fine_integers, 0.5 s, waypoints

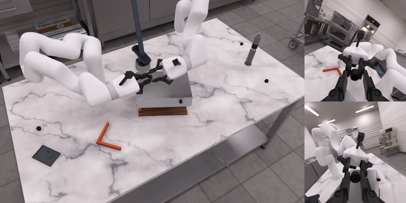R 394 -188 298, 4 100 4, 95 -2 -31, 22. L 395 -134 300, -5 -100 -5, -86 1 52, 36. Camera 1110 -552 1049, -58 33 -75, 49 87 0
39362,-18783,29802,-13275,-9285,-10236,2241,39501,-13359,29983,14381,-8537,7508,3551

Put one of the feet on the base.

39359,-18787,29807,-13271,-9282,-10238,35,39479,-13503,30002,14411,-8549,7511,49
